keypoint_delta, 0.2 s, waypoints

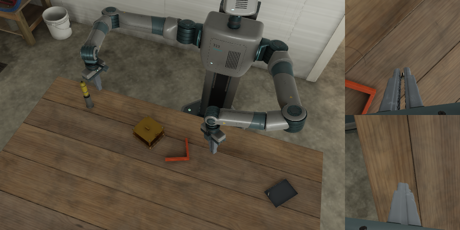R -378 1252 1039, 0 100 0, -59 0 -81, 0. L 241 1331 698, 13 98 -16, 60 -21 -77, 8. Base. Camera 1468, 2 82 57, 100 -2 0

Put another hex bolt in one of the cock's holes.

R500500500503500503498500496 L447494537472501495481497481 B500500500
